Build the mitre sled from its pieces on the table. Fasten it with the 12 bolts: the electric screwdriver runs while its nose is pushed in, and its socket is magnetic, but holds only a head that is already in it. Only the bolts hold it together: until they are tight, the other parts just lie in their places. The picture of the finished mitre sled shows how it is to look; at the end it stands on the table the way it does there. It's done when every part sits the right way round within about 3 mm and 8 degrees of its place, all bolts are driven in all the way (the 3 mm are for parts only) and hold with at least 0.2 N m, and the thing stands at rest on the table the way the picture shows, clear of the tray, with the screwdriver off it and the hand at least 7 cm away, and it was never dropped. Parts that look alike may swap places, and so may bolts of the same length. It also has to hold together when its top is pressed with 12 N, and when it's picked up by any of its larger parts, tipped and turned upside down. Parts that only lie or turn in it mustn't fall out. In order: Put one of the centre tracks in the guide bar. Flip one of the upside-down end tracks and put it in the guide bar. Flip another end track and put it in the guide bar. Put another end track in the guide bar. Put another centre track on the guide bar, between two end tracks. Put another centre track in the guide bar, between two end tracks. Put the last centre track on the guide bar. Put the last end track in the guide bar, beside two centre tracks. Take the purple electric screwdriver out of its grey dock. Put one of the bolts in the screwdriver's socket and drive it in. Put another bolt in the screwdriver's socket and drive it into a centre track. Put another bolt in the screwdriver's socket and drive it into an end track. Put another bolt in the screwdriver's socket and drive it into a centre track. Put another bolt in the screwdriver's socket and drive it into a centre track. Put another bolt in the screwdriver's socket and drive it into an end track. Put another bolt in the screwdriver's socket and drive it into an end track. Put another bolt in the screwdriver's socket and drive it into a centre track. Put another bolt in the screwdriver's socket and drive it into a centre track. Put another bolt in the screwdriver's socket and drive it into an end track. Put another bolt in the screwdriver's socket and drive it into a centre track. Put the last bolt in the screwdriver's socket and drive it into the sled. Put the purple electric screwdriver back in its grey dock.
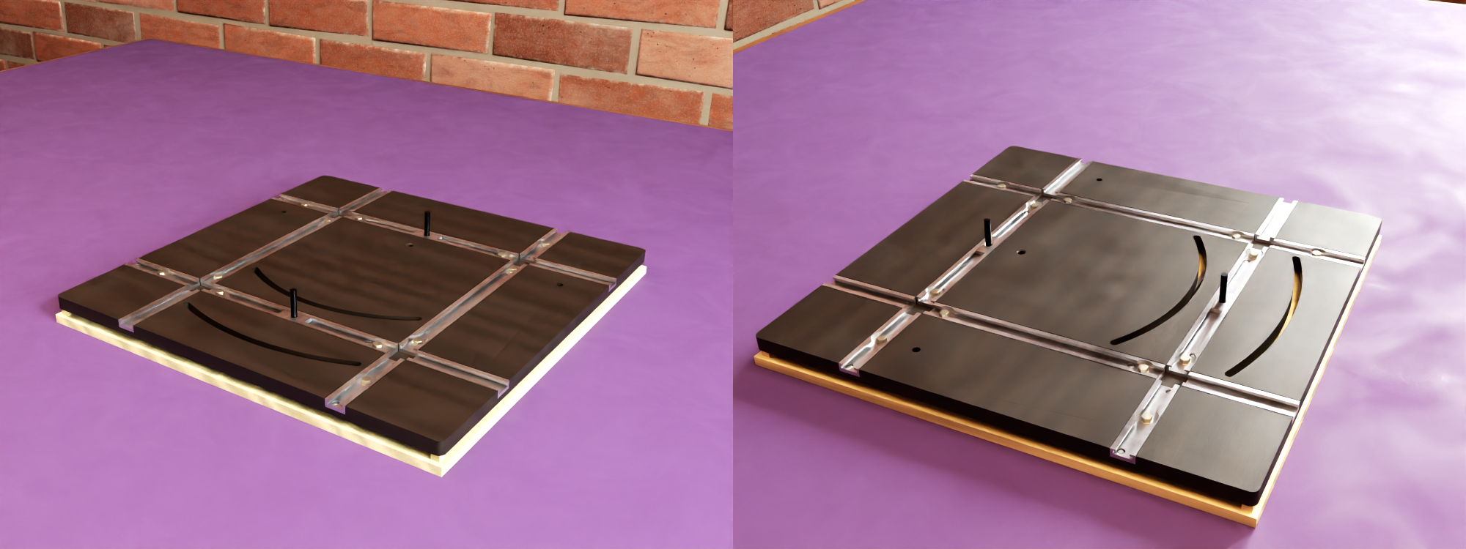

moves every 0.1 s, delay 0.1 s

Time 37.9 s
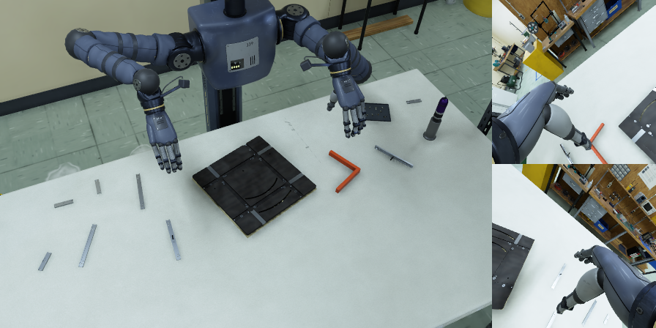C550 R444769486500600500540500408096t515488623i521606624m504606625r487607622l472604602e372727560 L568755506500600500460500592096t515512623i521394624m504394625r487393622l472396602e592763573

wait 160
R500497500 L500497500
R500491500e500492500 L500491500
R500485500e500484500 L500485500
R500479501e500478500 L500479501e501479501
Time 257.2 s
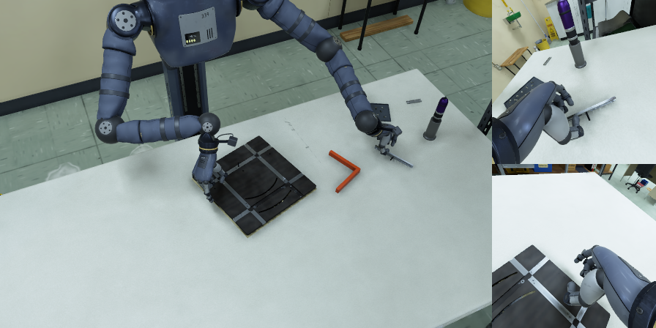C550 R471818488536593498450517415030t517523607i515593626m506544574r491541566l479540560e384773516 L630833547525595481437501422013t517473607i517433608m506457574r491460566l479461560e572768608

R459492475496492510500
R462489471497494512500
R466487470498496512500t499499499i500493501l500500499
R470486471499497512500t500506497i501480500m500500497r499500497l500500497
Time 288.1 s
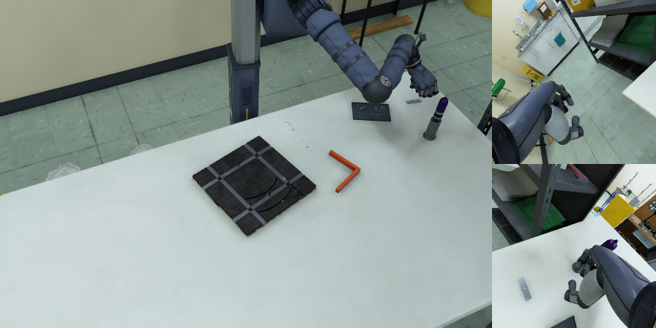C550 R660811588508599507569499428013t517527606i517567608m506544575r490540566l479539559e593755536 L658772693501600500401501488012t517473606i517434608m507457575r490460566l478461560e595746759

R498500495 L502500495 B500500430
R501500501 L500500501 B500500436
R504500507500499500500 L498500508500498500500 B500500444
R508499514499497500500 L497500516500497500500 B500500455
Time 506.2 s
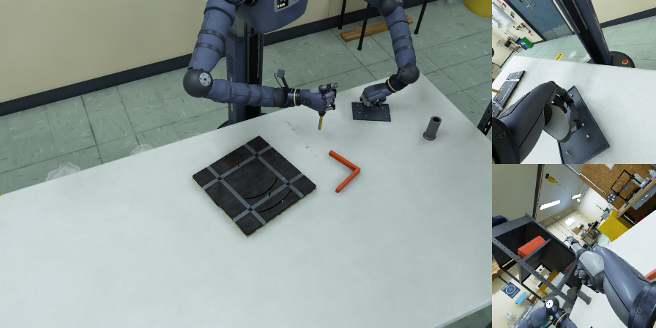C550 R578775564590486540538481409000t567595580i522535568m505530560r489527556l472541572e461752545 L623838608500600501599500483000t518461606i519448608m507456567r490459560l479460554e639764673

Ll500500501
Lr500500501
hold
L500499500499500500500
L500496499497499501500m500500501
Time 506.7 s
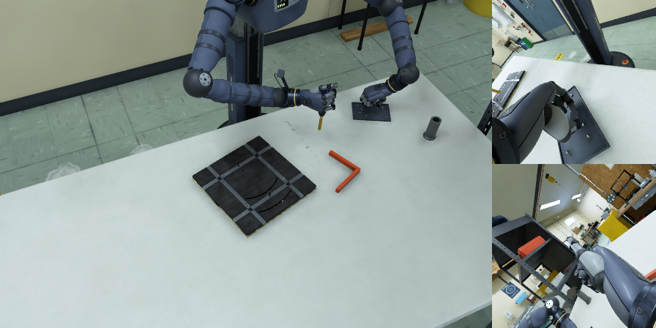C550 R578775564590486540538481409000t567595580i522535568m505530560r489527556l472541572e461752545 L623838608500600500599500483000t518461606i519448608m507456567r490459560l479460555e639764673

R502499501 L500493499493498501500
R508500503501499500500 L501490499488496502500
R516501505504499500500 L501490500485495502500
R529503508508499501500e528510498 L501492501483496502500
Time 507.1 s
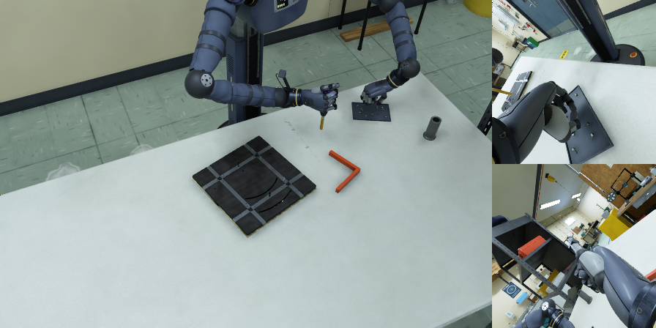C550 R581775565590485541539484409000t567595580i522535568m505530560r489527556l472541572e464754545 L623834607498599484599500488000t518461606i519448608m507456568r490459560l479460555e641764682

R541504511511499501500 L501494500482496502500
R548505514513499500500 L501497500482496502500
R550507515514499500500e548519507 L501499500481497502500
R551507515515499501500 L500500501481498502500
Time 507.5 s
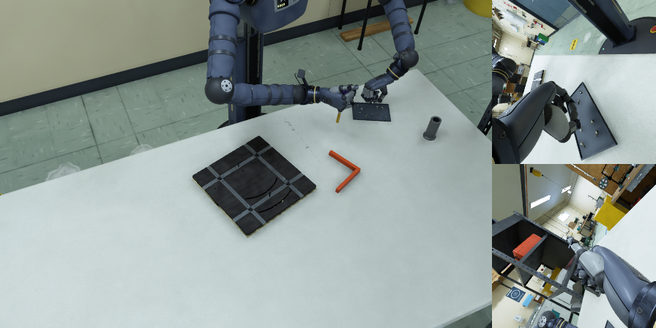C550 R601777571589477539541501409000t567595580i522535568m505530560r489527556l472541572e483762546 L623832606497591458600500494000t518461606i519449608m507456568r490459560l479460555e640764695

R551508514515499501500 L499502501481498501500
R549510514515500501500e547516517 L499504501481498501500
R548512513514500501500 L500505500481498501500
R546512513513500501500 L500505500481498501500
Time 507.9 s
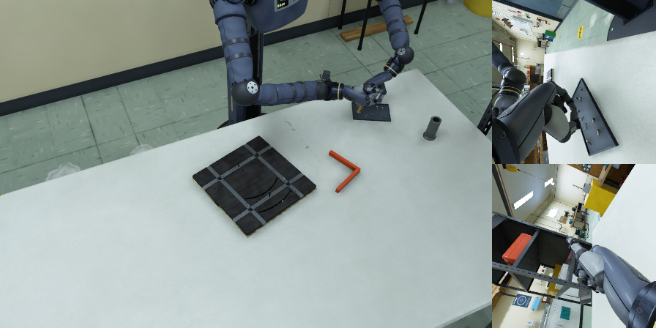C550 R623781577588468535542521412000t567595580i522535568m505530560r489527556l472541572e503769553 L623833605497575434600500497000t518461606i519449608m507456568r490459560l479460555e637768705

R540514513512500501500e538511523 L500505500481498501500
R530514513509501501500 L499506500482499500500
R519515512506501501500 L499505500484499500500
R509514510 L499503500488499500500
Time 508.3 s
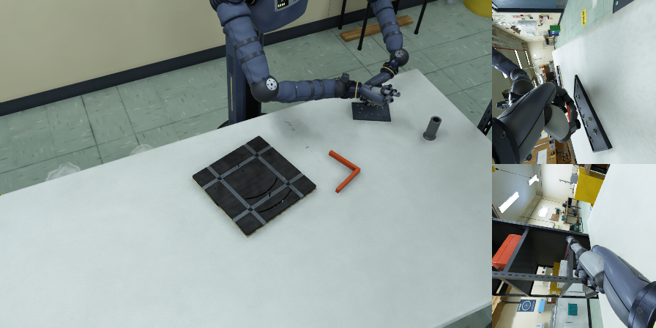C550 R637787583588464530542533415000t567595580i522535568m505530560r489527556l472541572e516774563 L623834605499556417600500499000t518461606i519449608m507456568r490459560l479460555e630773711

R502512508 L500502501493499500500
R499509506 L500501500
R499505504 L500500500499500500500
hold
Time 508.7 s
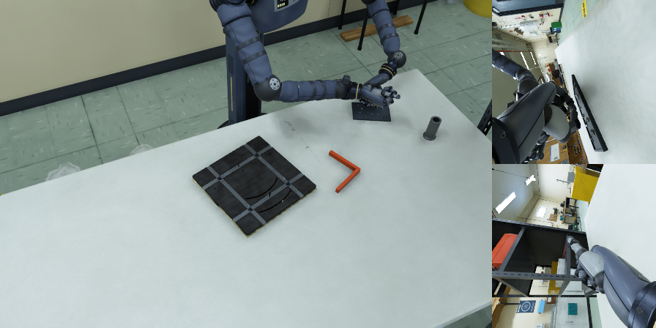C550 R637791585588464529542533415000t567595580i522535568m505530560r489527556l472541572e517776566 L623835605499550414600500499000t518461606i519449608m507456568r490459560l479460555e628775712

hold
L499500500
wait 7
Lt500497499i501503498
L501500500t500495498i501505497m500500498r500499499l500500499
L502499499m500500497r500499497l500499498
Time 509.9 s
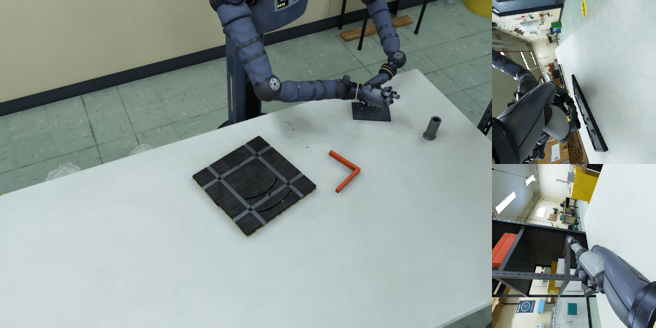C550 R637791585589464529542533415000t567595580i522535568m505530560r489527556l472541572e517776566 L623835605499550414600500499000t518461606i519449608m507456568r490459560l479460555e628775712

L503498498t500494497i501506496
L503498497m500500497r500499497l500499498
L503497497m500499498
L502497497l500500498
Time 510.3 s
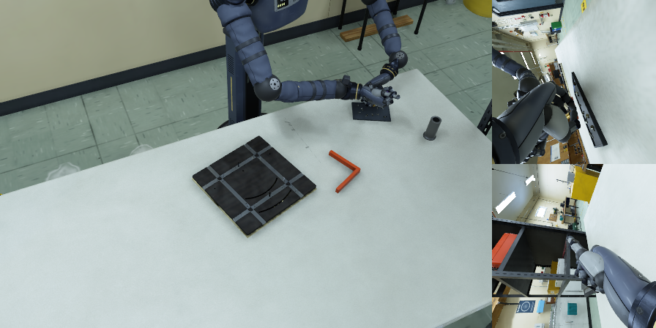C550 R637791585589464529542533415000t567595580i522535568m505530560r489527556l472541572e517776566 L625834604499550413600500499000t517461606i519449608m507456564r490457557l478458552e629775711

L502497498m499499499
L500497497r500500499
L500498497
L500499497
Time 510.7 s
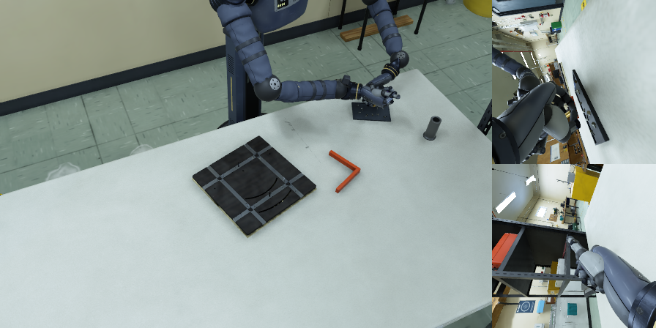C550 R637791585589464529542533415000t567595580i522535568m505530560r489527556l472541572e517776566 L625833603499550414600500499000t517461606i519449608m506455563r490457556l478459551e629775710

L500500497
L500500496
hold
R500501501501500500500 L499499498
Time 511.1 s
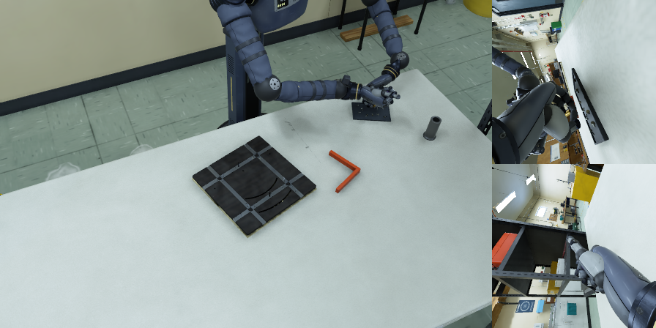C550 R637791585589465530542533415000t567595580i522535568m505530560r489527556l472541572e517776566 L626834602499550414600500499000t518461606i519449608m506455563r490457556l478459551e629776709

hold
R500500501
hold
Lt500495498i501505497
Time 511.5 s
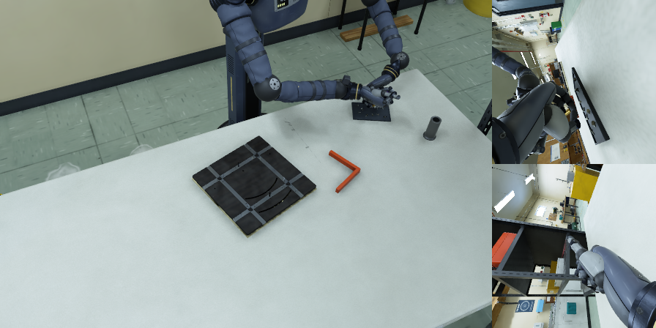C550 R637791585589465530542534416000t567595580i522535568m505530560r489527556l472541572e517776566 L625834601499550413600500499000t518461606i519449608m506455563r490457556l478459551e629776709

Ll500500501
L500500500501500500500m500500501r500500501
L500499500503500500500
L501499501507500500500l501500501
L501498501511500499500i501505496m500500501
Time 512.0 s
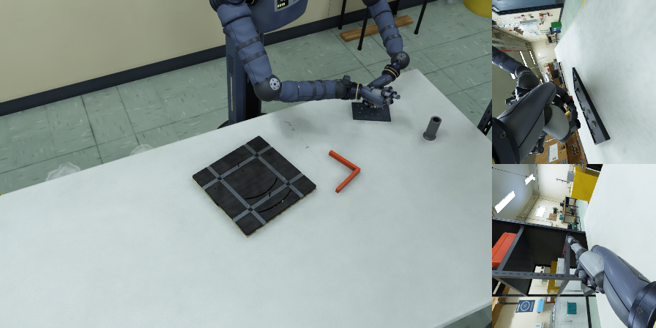C550 R637791585589464530542534416000t567595580i522535568m505530560r489527556l472541572e517776566 L625834601499554416600501499000t518461607i519449608m506455564r490457557l478459552e631774708

L501497501513500499500i501506496r500500501
L501497501514500500500
L501497500512500500500
L501498500508500500500
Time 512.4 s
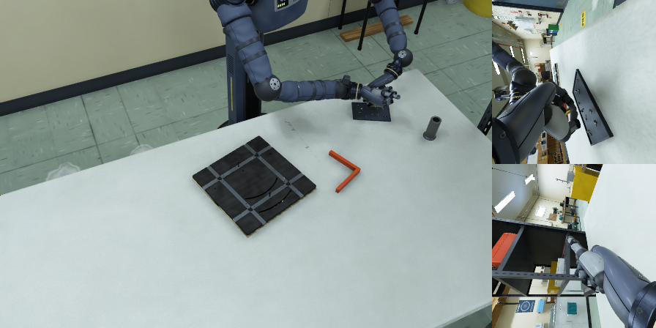C550 R637791585589464530542534416000t567595580i522535568m505530560r489527556l472541572e517776566 L626834602499569428600500499000t518461607i519449608m506455564r490457558l479459552e635770705

L500498500
L499498500
L499497499497500500500t499497498i501504497
L499496498494500500500m500501502r500501501l500501501
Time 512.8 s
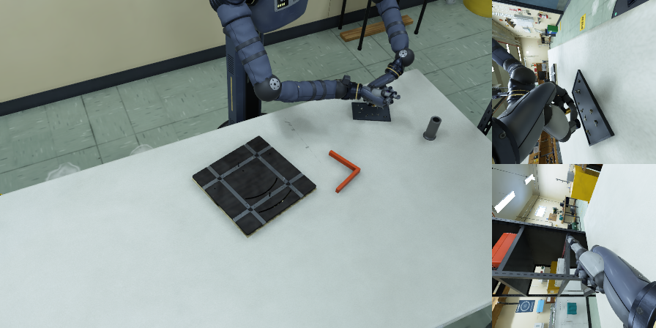C550 R637791585589465530542534416000t567595580i522535568m505530560r489527556l472541572e517776566 L626833602499571429600500499000t518460606i519449608m506455564r490457558l479459552e636769705

L499496497492500500500l500501502
L499495496491500500500m500501502r500501502
L500495496492500500500
R499501502 L500495497494500500500m500500501
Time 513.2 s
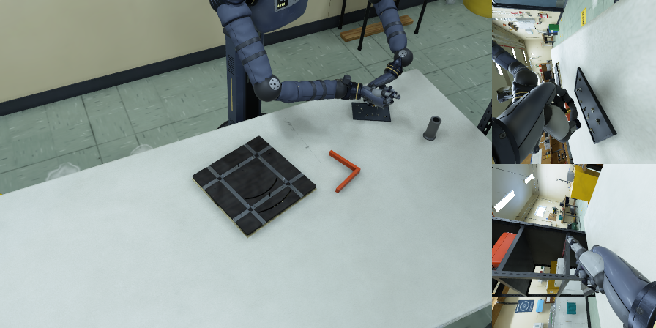C550 R637791585589465530542534416000t567595580i522535568m506530560r489527556l472541572e517775565 L626832601499562422600500499000t518461606i519449608m506456566r490459560l478460554e634771707

hold
hold
L500496497499500500500
Lt501496499
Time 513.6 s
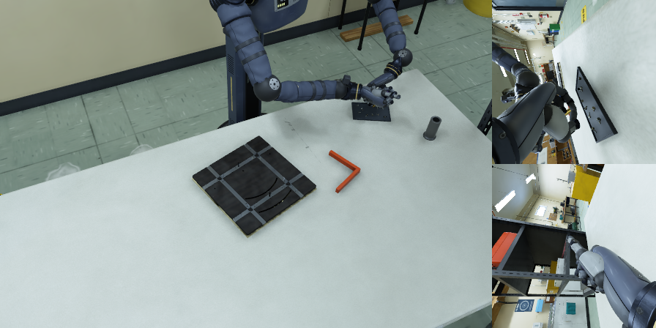C550 R637791585589465530542533415000t567595580i522535568m506530560r489527556l472541572e517775565 L626832601499560420600500499000t517461606i520449607m506456567r490459560l478460554e633772707

hold
L499497498
L499498498r499500499
L500499499m500499499l500500499
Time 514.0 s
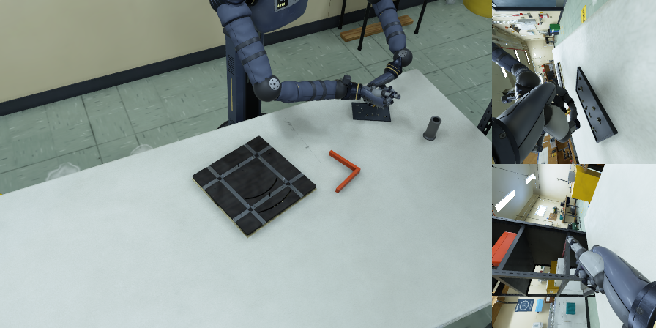C550 R637791585589465531542533415000t567595580i522535568m506530560r489527556l472541572e517775565 L626832601499560420600500499000t517460606i520450607m506456567r490459560l478460554e633772707

L500501500t500497498r500499498
L500503502t500498499i500502499
L499505503r500499500
L499506504m500500501r500500501l501500501
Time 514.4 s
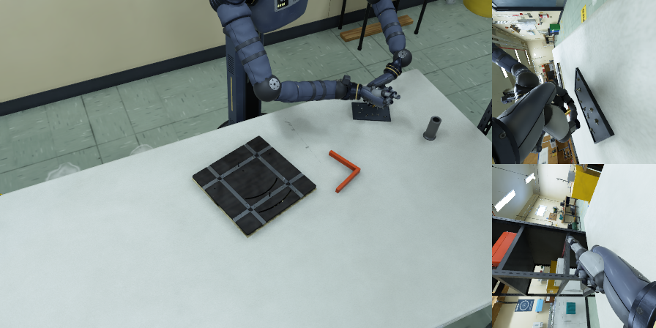C550 R637792585589465530542533415000t567595580i522535568m505530560r489527556l472541572e517776566 L626833602499559420600500499000t517461606i519450607m506455566r490458558l478460553e633772708

L499508505r500501501
L500508505i500501499m500501502r500501501
L500505504t501498499r500501501l500500501
L500502502
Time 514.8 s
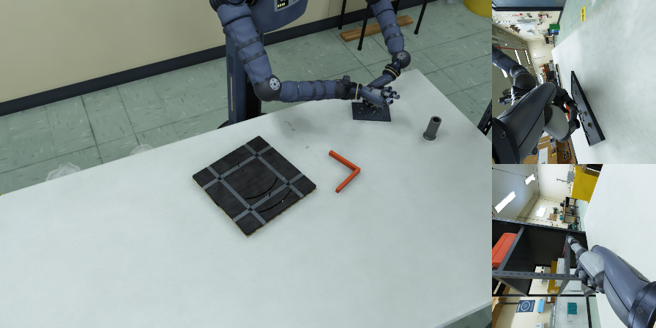C550 R637791586589464530542534416000t567595580i522535568m505530560r489527556l472541572e517776566 L626836604499559420600500499000t517460606i519450607m506456567r490459560l479460554e632773708

L500501501m500500501r500500501
hold
Ll500500501
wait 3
Lm500500501
hold
R500497498 L499498502t500500499i500499500m500500502r500501501l501501501
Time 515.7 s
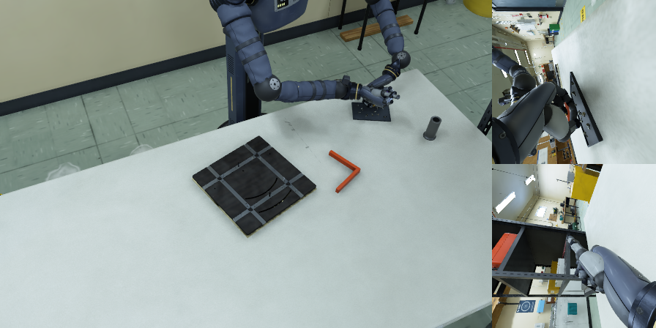C550 R637791585588464529542534416000t567595580i522535568m505530560r489527556l472541572e517776566 L626836604499560420600500499000t517460606i519449607m506457569r490459561l478460555e632773709

R499493495e500494494 L499496505t500502500i499496500m500500502r500500502l500500502
R493489491499501501500 L500494507501497500500t500505501i499493501m500500505r500500502l500500502
R485486488498502502500 L501491506503495501500t500505501i499493501r500500502l500500502
R471487485496504503500e474493480 L502490502505491501500m500500502r500500502
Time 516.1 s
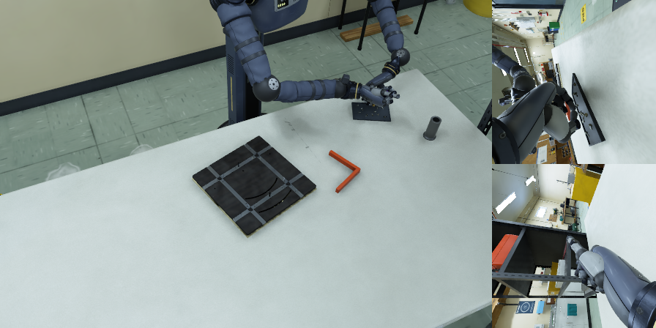C550 R634788582589466529540533414000t567595580i522535568m505530560r489527556l472541572e514774562 L626834606502561421600501503000t517463607i519443608m506457573r490459563l478460558e632771712

R459490485495506504500 L504490497507488500500m500500501r500500502l500500501
R451493485494507504500e460494481 L504490493508486501500r500500502l500500501
R448494486493508504500 L505490492509486502500
R448495486493508505500e458493486 L505491492509486502500r500501501l501501501
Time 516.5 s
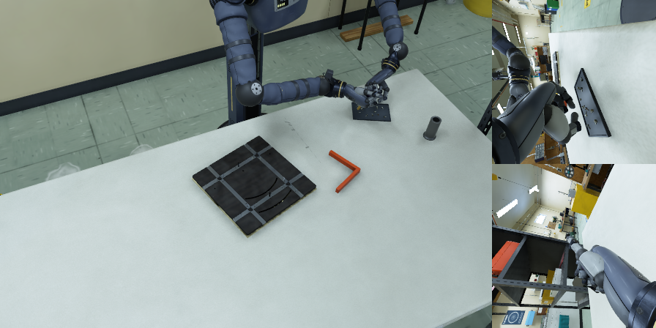C550 R614784575594473522529527408000t567595580i522535568m505530560r489527556l472541572e497771554 L629830604515570431597501522001t517465607i518441608m507457574r490459565l478460559e636765713

R448496486493508504500 L506490491510485502500
R448496486492508503500e458491491 L506490491510485504500
R446497486493508504500 L506490490510486505500
R447497486493508504500 L506492490511487505500
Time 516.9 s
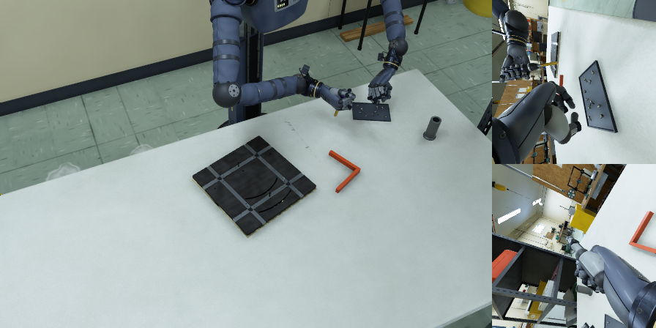C550 R592783568598482512516518403000t567595580i522535568m505530560r489527556l472541572e478767549 L632826601525581446590501543001t517465607i518441608m507457574r490460566l479461560e640760709

R448497486493509503500e459487499 L506492490511487506500
R449496486493509502500 L506492491511487507500
R449496487493508502500 L507493491511488508500
R448496488493508502500 L507493490511489508500
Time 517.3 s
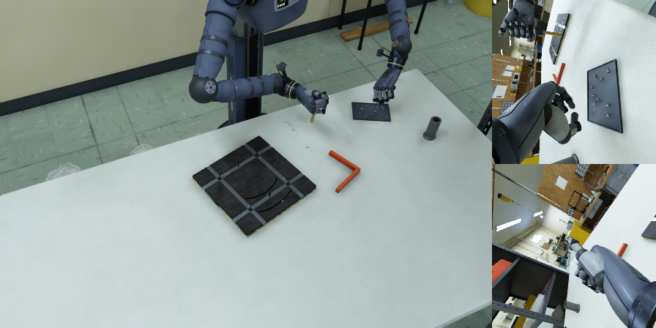C550 R569782561599487501503508400000t567595580i522535568m505530560r489527556l472541572e459761550 L635824597524590465581501559001t517465607i518441608m507457574r490460566l479461560e643758702

R447497487493509502500e462480506 L507493490512489509500
R447497486492509502500 L507493490511490509500
R449497485492509502500 L508494490510490510500
R448498486493509501500 L508495491511491511500
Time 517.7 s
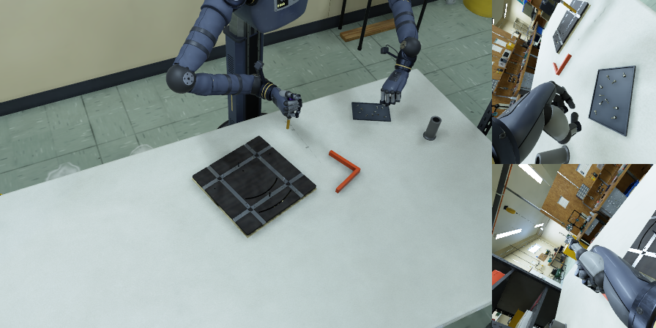C550 R547781555599490489489497401000t567595580i522535568m505530560r489527556l472541572e443752553 L638821593515598484570501571001t517465607i518441608m507457574r490460566l479461560e644757693

R447497487493508501500 L508495491511491511500
R449498488493508501500 L507498492509493509500
R453499488493508501500 L506502494506494507500
R463504490495507501500 L504505497504496505500
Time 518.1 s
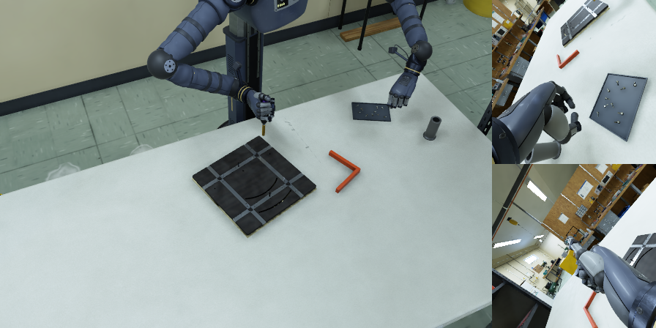C550 R524780548597489478477486404000t567595580i522535568m505530560r489527556l472541572e430742558 L640821591502600498562501579001t517465607i518441608m507457574r490460566l479461560e644757685

R474509493497505500500 L502505499
R487515497498503500500 L501504499
R496519499e509512496
R500517500
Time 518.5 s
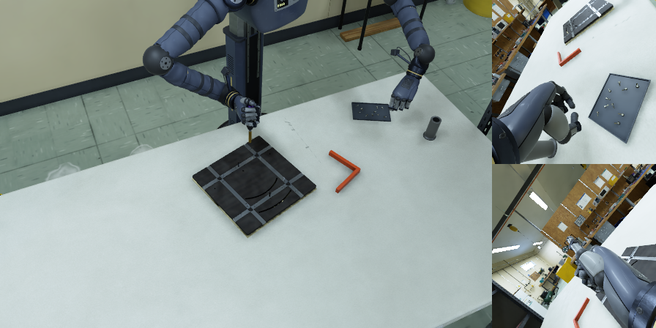C550 R517786546596489474473483405000t567595580i522535568m505530560r489527556l472541572e431743558 L641822590500600500561500579001t517465607i518441608m507457574r490460566l479461560e643758683

R500510499
R500505500
hold
hold
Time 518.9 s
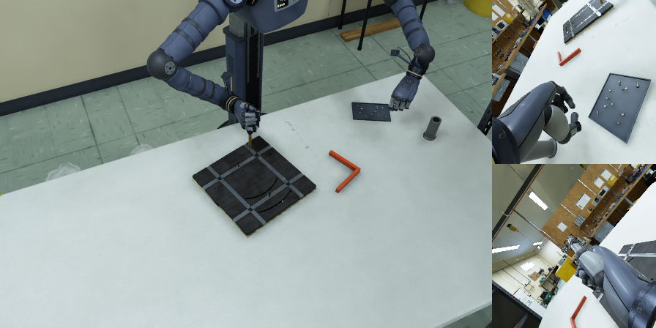C550 R517789546596489474472483405000t567595580i522535568m505530560r489527556l472541572e432745558 L641822590500600500561500579001t517465607i518441608m507457574r490460566l479461560e644758683

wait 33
L499500501
R500497500 L499500501500503500500
R500494501 L498502501500506500500
R500490501 L496503502500511500500
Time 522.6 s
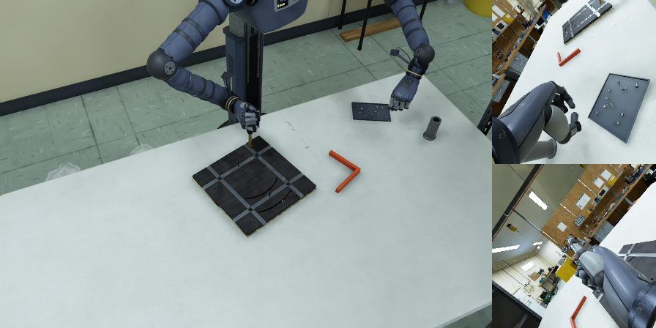C550 R517788546596489474472483405000t567595580i522535568m505530560r489527556l472541572e432745558 L641823590500600500563500578001t517465607i518441608m507457574r490460566l479461560e643759683

R500487501 L494504503500515500500
R502483501500499501500 L494505504500517500500
R507480502500497500500 L493505504500518500500
R517481505500494500500 L493505504500519500500
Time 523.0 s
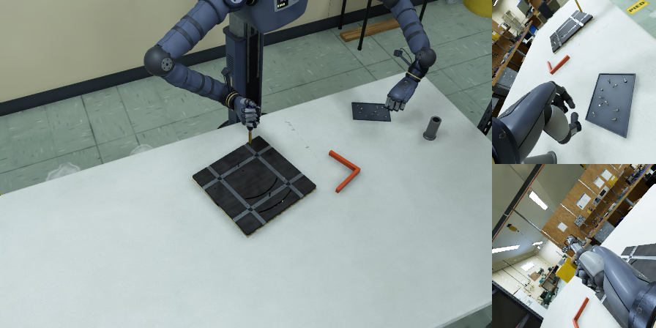C550 R518782546596489475473483405000t567595580i522535568m505530560r489527556l472541572e429740559 L638825592500600500579500562001t517465607i518441608m507457574r490460566l479461560e642760678

R528486508500491500500 L493506504501519500500
R538492510500488501500 L493506504501518500500
R544496511500486501500 L493506503500518500500
R546496513500485501500 L493506503500518500500
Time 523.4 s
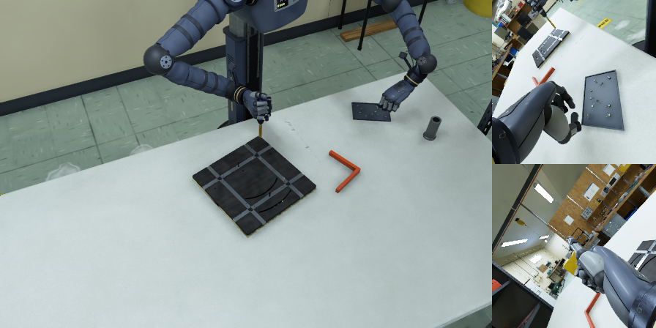C550 R531777551599489490488483402000t567595580i522535568m505530560r489527556l472541572e433743556 L635827593500600500593500537001t517465607i518441608m507457574r490460566l479461560e641760672

R546495514500485501500e522511487 L493505503500518500500
R547496513500485501500 L493505504500519500500
R548497512500484501500 L493506504501519500500
R548498511500484501500 L493506504501519500500
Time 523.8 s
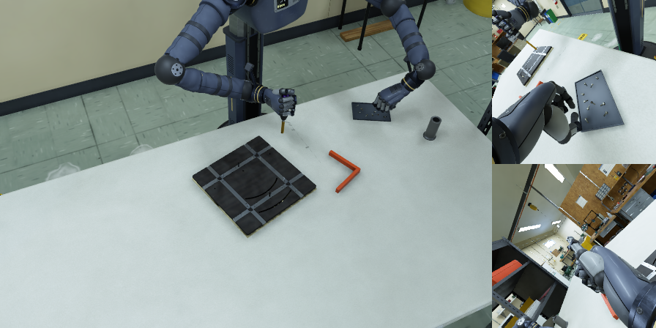C550 R552776557599488512510483402000t567595580i522535568m505530560r489527556l472541572e443748551 L632830595500600500600500510001t517465607i518441608m507457574r490460566l479461560e639761666

R547498511500484501500 L493506504500519500500
R544498510500485501500 L493505503500518500500
R538497509500487501500e528503490 L493505504500518500500
R526498507500491501500 L493505504500518500500
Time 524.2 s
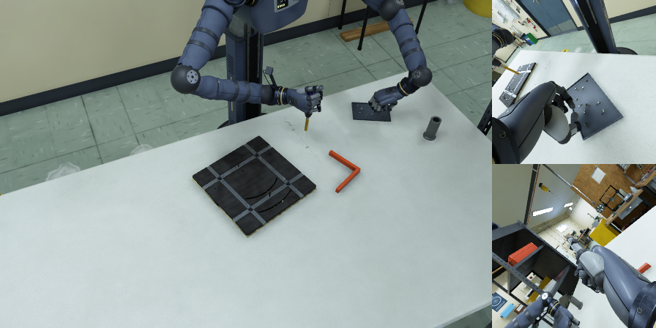C550 R572775563593488534532483407000t567595580i522535568m505530560r489527556l472541572e456752546 L629832596500600500598500482001t517465607i518441608m507457574r490460566l479461560e636761660

R516499504500495501500 L493506504501517500500
R507500502 L494508503501515500500
L496508502500511500500
R499500500499500501500 L498508501500506499500
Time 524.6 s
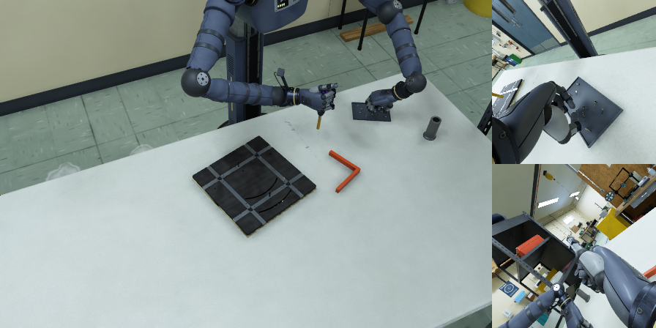C550 R578775565591488540538484409000t567595580i522535568m505530560r489527556l472541572e459752545 L626835597499600501591501459001t517465607i518441608m507457574r490460566l479461560e633761655

L498507501500503499500
L499504501500501500500
hold
hold
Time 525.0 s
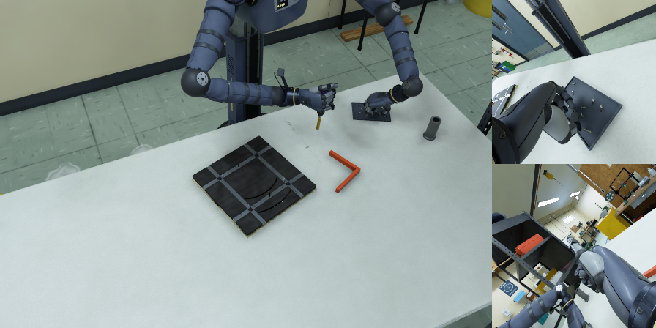C550 R578775565591489541539483409000t567595580i522535568m505530560r489527556l472541572e459752545 L626838598500600501589500455001t517465607i518441608m507457574r490460566l479461560e632762654

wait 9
L500500501
L501501504
L503502508
L503504510
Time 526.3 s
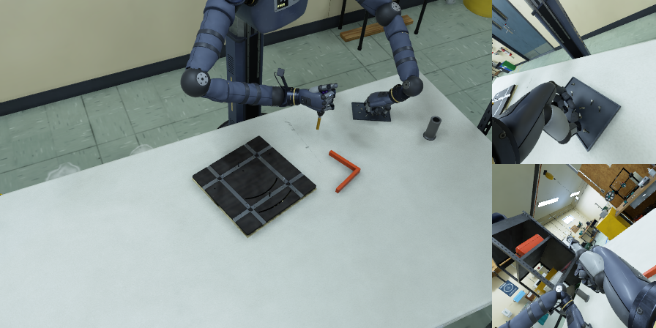C550 R577775565591489541539483409000t567595580i522535568m505530560r489527556l472541572e459752545 L626838599500600501589500455001t517465607i518441608m507457574r490460566l479461560e633762656

L502505509
L502506506
L501506502
L500504501
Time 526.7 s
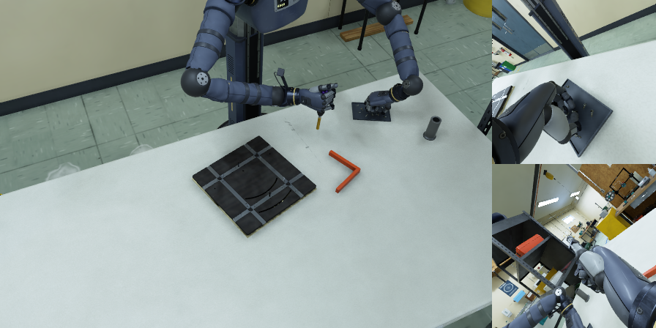C550 R578775565591489541539483409000t567595580i522535568m505530560r489527556l472541572e459752545 L627841602500600501589500455001t517465607i518441608m507457574r490460566l479461560e633763657

L499502500
Lt500496500i500504500
hold
Lt500496500i500504501
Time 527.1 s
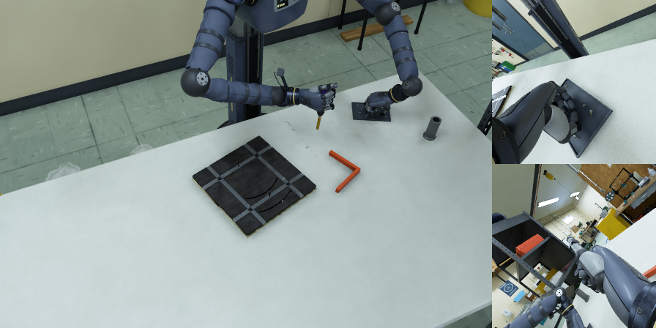C550 R577775565591489541539483409000t567595580i522535568m505530560r489527556l472541572e459752545 L627841602500600501589500455000t517462607i519444608m507457574r490460566l479461560e633763657

Li500504500
Lt500500499i500501500
Lt501497498i501504498m500500497r500500497l500500498
Ll500500497
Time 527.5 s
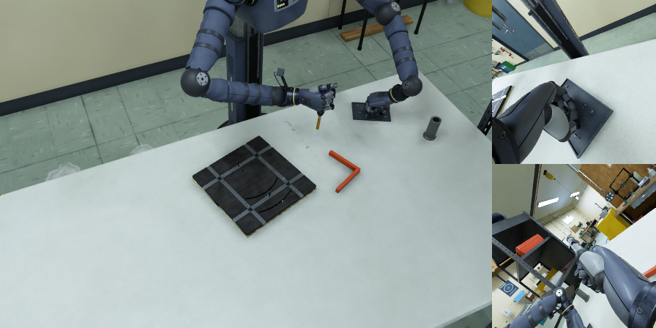C550 R577775565591489541539483409000t567595580i522535568m505530560r489527556l472541572e459752545 L627841602500600501589500455000t517461606i519447607m507457573r490460565l479461559e633763657

Lt501496498m500500497r500500497
Lm500500497r500500497l501500497
Lm500500497r500500497
Lm500500497r500500497l501499498
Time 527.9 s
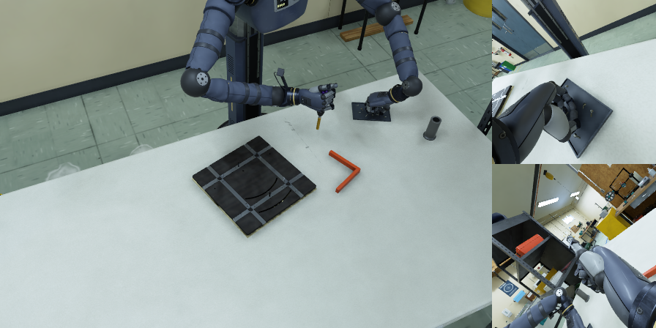C550 R577775565591489541539483409000t567595580i522535568m505530560r489527556l472541572e459752545 L627841602500600501589500455000t518460606i519447607m507457569r490460561l480461555e633763657

Lm500500497r500500497l500500498
Lm500500497l500500498
Lm500500497r500499497l500500498
Lm500500497
